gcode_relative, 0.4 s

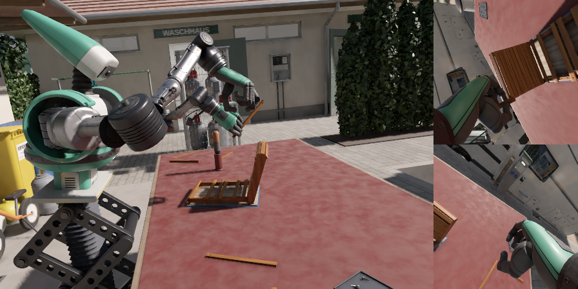R 537 -201 367, -3 -6 -100, 97 -23 -2, 13, tips 17 28 107, 17 67 108, 6 43 74, -10 40 66, -21 39 60. L 588 121 242, 59 50 -63, -38 87 32, 0, tips 17 -36 106, 19 -52 108, 7 -45 63, -10 -43 56, -22 -42 51. Base. Camera 357 -1045 481, 11 97 -22, 99 -14 -9

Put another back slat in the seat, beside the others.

T1 G91 G1 X25.0 Y78.7 Z31.5 A-1.6 B1.8 C14.9 S12.6
T2 G91 G1 X-26.0 Y-50.4 Z22.3 A21.0 B-0.7 C-12.5 S0.0
